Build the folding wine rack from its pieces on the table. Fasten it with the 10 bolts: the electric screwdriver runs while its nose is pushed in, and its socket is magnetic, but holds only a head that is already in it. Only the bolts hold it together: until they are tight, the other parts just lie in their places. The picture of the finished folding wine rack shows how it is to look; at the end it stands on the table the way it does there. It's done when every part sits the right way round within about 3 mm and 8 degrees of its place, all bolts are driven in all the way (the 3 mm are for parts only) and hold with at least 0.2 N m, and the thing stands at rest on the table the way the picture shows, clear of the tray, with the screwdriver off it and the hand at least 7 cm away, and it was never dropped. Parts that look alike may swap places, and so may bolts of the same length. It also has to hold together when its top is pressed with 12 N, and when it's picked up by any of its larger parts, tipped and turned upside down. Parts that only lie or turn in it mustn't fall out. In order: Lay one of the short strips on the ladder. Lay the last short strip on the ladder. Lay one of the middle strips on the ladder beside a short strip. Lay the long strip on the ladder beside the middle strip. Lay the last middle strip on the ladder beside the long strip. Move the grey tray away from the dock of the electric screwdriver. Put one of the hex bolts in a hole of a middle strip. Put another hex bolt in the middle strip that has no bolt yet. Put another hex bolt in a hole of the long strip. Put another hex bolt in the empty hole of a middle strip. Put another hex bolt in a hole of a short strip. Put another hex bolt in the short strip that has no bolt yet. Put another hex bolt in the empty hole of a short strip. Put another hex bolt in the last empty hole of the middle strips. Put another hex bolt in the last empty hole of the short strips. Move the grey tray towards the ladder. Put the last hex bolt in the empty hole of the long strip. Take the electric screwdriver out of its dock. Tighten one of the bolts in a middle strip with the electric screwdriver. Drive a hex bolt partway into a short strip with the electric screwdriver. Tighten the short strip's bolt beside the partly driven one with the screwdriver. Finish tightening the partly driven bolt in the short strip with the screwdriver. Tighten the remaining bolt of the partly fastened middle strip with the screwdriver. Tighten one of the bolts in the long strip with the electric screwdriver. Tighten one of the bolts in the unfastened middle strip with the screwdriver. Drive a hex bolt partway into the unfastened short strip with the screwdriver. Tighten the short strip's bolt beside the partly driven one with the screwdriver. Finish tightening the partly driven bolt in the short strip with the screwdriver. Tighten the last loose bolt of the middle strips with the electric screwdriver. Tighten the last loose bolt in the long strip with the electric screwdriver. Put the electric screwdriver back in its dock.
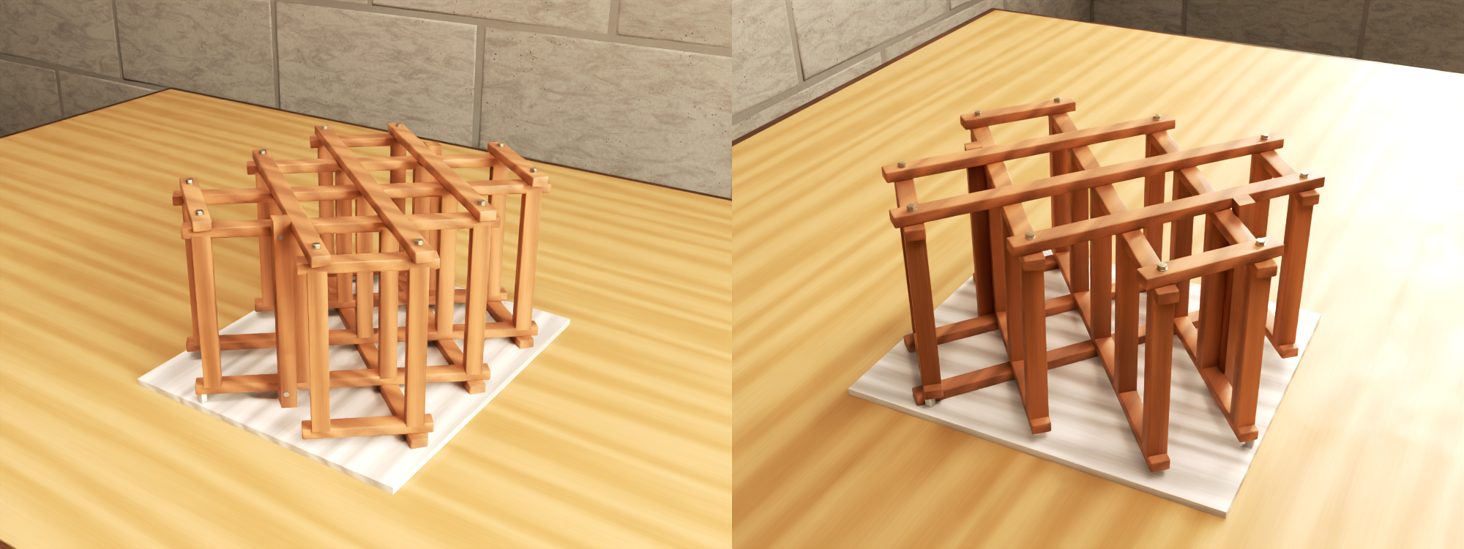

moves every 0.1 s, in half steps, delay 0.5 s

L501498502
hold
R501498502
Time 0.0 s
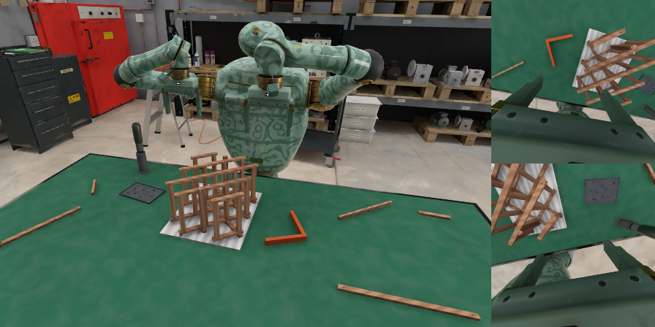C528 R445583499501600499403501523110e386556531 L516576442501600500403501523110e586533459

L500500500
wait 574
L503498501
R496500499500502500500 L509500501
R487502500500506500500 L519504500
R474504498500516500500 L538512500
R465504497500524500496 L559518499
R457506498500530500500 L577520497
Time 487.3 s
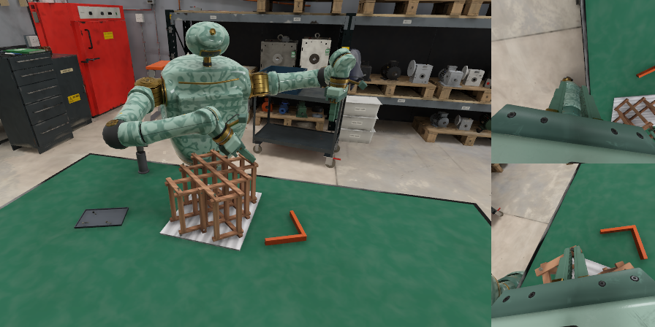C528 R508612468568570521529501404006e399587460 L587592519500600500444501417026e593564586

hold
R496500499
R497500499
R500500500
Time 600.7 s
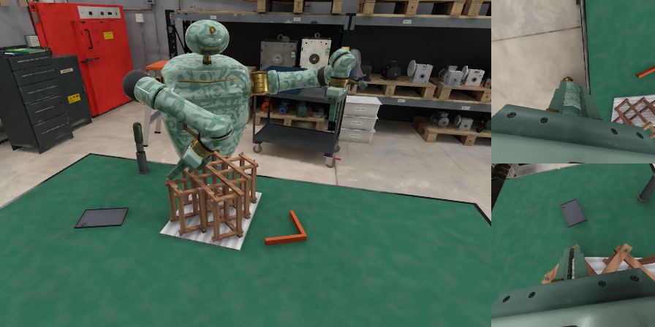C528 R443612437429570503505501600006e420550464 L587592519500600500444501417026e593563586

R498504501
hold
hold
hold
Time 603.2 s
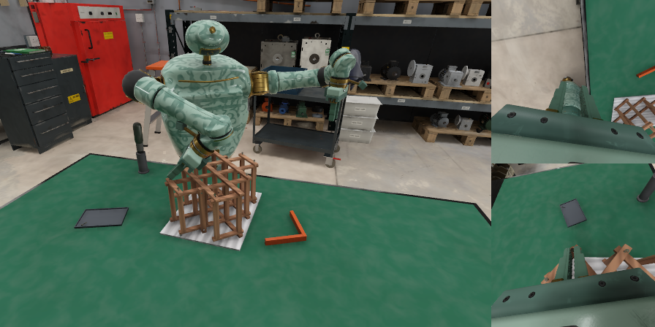C528 R443612437429571504505500600006e420550464 L587592519500600500444500417026e593563586

R498506501
hold
R498500501
hold
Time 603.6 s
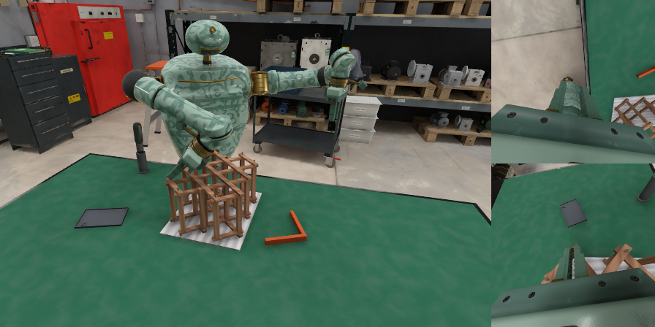C528 R443612437429571503505500600006e420550464 L587592519500600500444500417026e593563586

hold
hold
hold
hold
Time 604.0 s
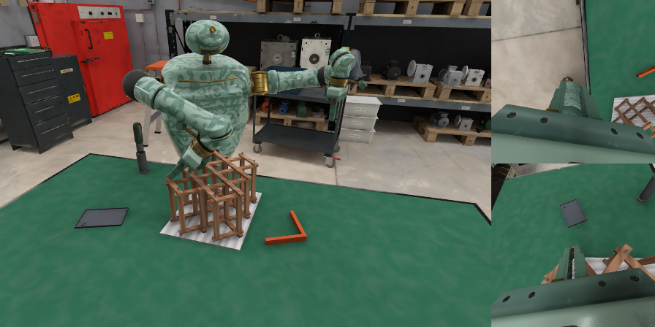C528 R443612437429570503505500600006e420550464 L587592519500600500444500417026e593563586

hold
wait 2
R499498503
hold
R498498501
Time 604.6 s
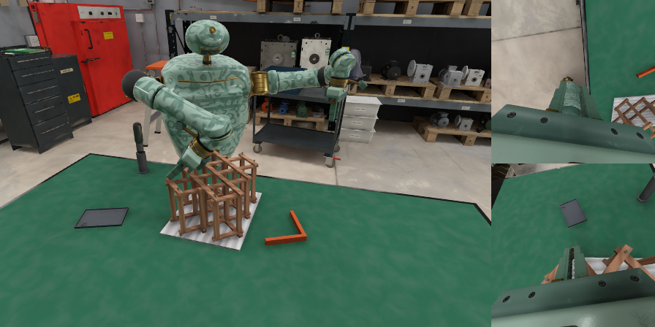C528 R443612437429571503505500600006e420550464 L587592519500600500444501417026e593563586

R498500501
R498502501
hold
R498500501
hold
R498500501
R499500498
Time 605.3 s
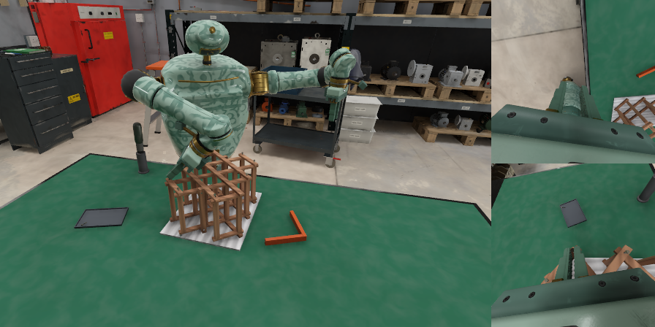C528 R443612437429571503505500600006e419550464 L587592519500600500444501417026e593563586

hold
R503500501
hold
R501498504
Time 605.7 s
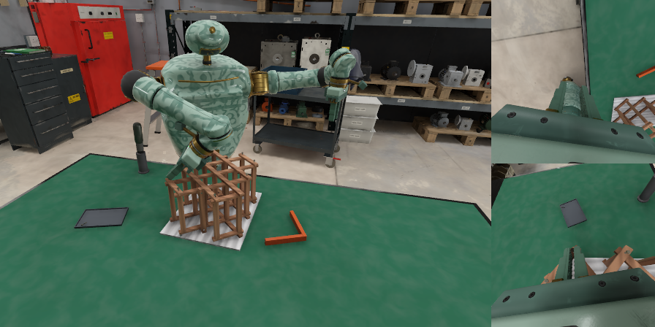C528 R443612437429571503505500600006e419550464 L587592519500600500444501417026e593563586

R499498503
R498500501
R497500499
R497502499
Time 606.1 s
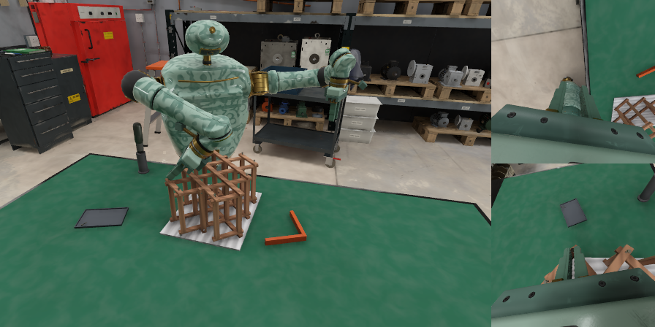C528 R443612437429571503505500600006e420550464 L587592519500600500444501417026e593563586

hold
hold
hold
hold
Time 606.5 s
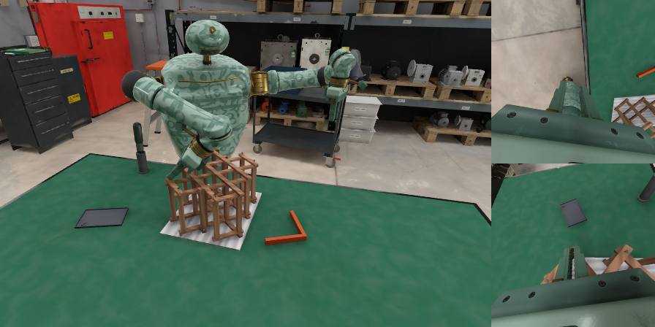C528 R443612437429571503505500600006e419550464 L587592519500600500444501417026e593563586

hold
hold
R499500503500502500514
R499500503500502500507
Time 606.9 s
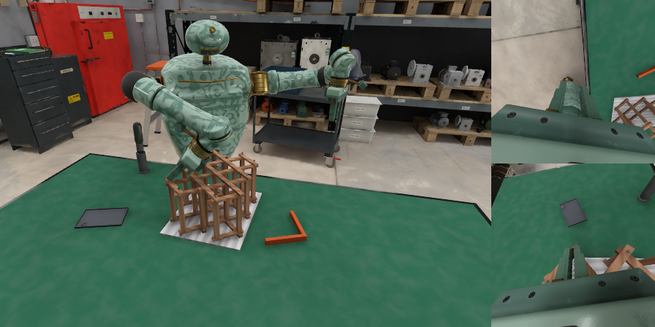C528 R443613437429571504505500600006e419550464 L587592519500600500444501417026e593563586

R500498500500500500500
R500498500
hold
hold
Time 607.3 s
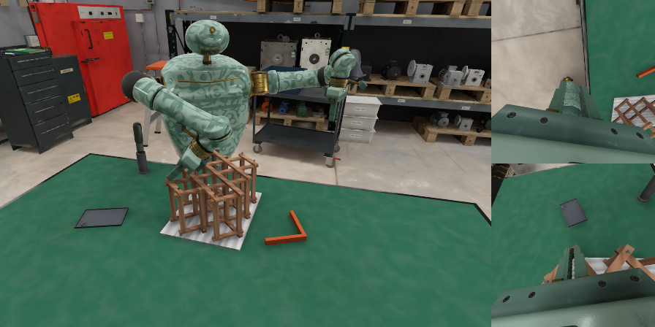C528 R443613437429571504505500600006e419550464 L587592519500600500444501417026e593563586

hold
hold
hold
hold
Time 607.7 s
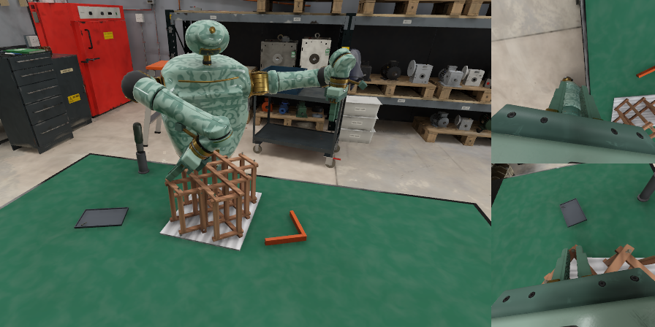C528 R443613437429571504505500600013e420550464 L587592519500600500444501417026e593563586

hold
hold
hold
hold
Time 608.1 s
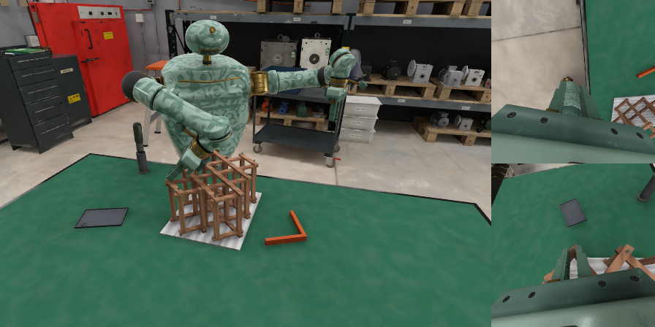C528 R443613437429571504505500600013e419550464 L587592519500600500444501417026e593563586

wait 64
L498498501500502500500
L497500499500510500500
L494500496500522500500
L491500492500532500500
L486498490500542500500e499494492
L484500489500554500500
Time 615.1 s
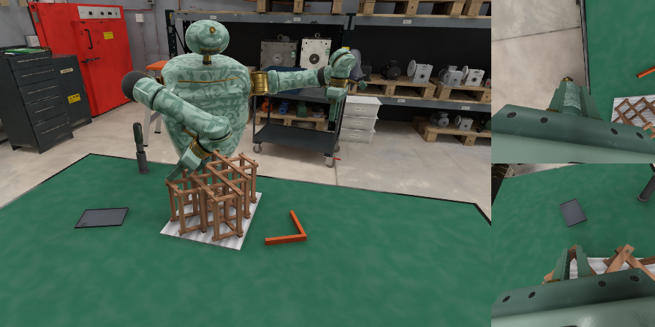C528 R443613437429571504505500600013e419550464 L587592519500600500444501417026e593563586

L483500487500564500500e500494487
L480502486500572500500
L479500482498578501500e499492485
L477502482500582500500
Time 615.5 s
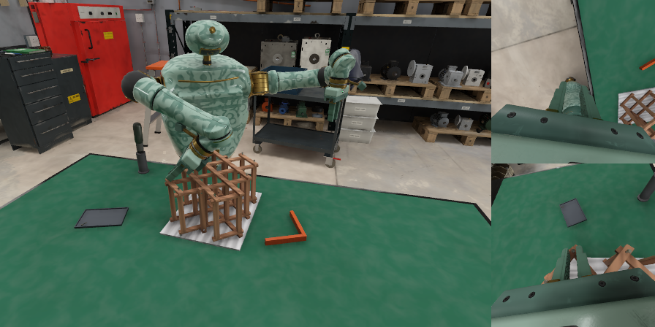C528 R443613437429571504505500600013e419550464 L586592518500600500432501426026e593564585

L476500485500584500500e498490482
L476502485500584500500
L478500484498584501500e499490484
L478504484500582500500
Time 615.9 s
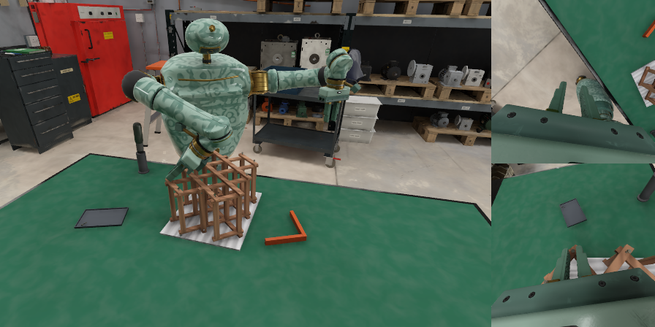C528 R443613437429571504505500600013e420550464 L583592515501600500407501464026e593562582

L478500484500578500500e499490484
L478500486500572500500
L482500491498566501500e499492490
L485502492498558501500
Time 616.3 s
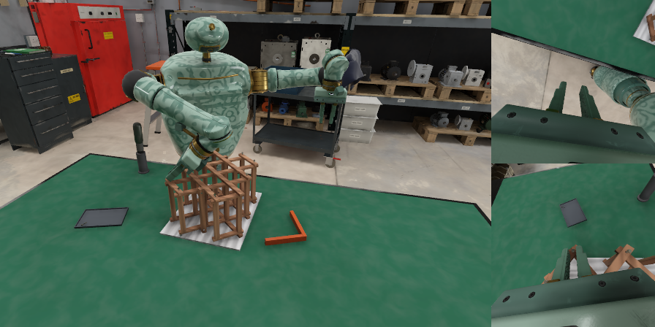C528 R443613437429571504506500600013e420550465 L578592512500600500403500525026e593561578

L487500494500544500500e497494492
L490500495500534500500
L492498496497522499500
L496502499500510500500
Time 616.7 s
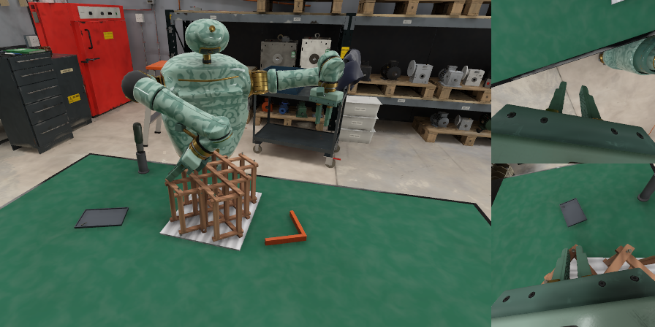C528 R443613437429571504505500600013e420550464 L574593508500600500433500574026e593559574

L497500499500504500500
hold
hold
hold
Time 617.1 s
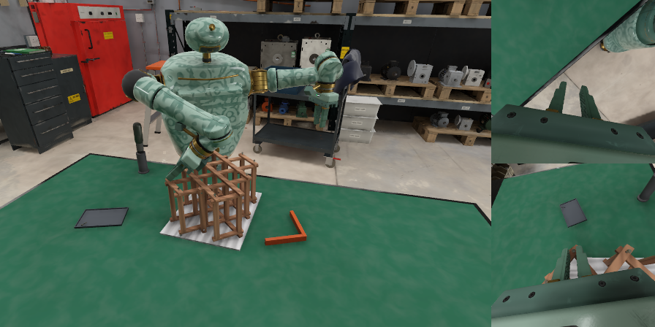C528 R443613437429571504506500600013e420550465 L571593506500600500465500594026e592558572

hold
hold
hold
hold
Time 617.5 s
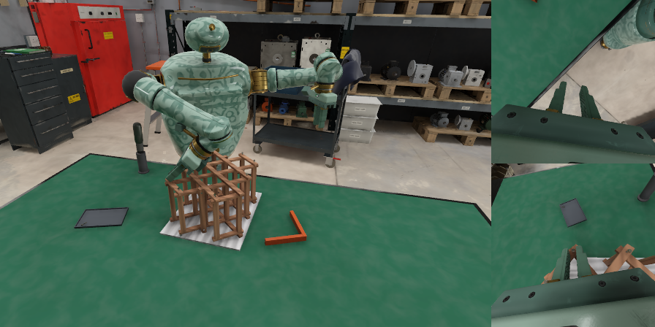C528 R443613437429571504505500600013e420550464 L571594506501600500468501595026e592559572

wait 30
R503490501
R507480502
R499470503501500496500
R483466506501498489500
R458478506502496480500
R432498506502496474508
R418510507503496472500
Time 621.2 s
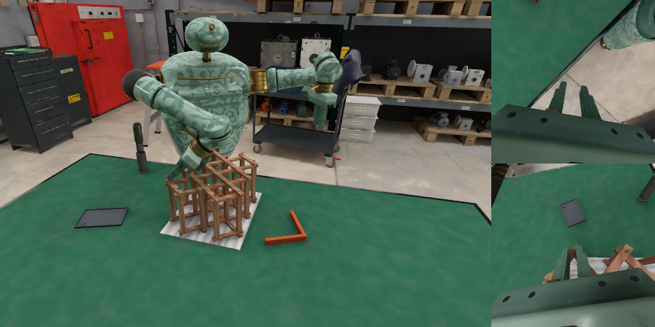C528 R443611437429571504505500600013e420549465 L571594506501600499468501595026e592559572

R412516509502496470528
R413522510502496470500
R413526510501494472528
R417530509501494472500e378546539
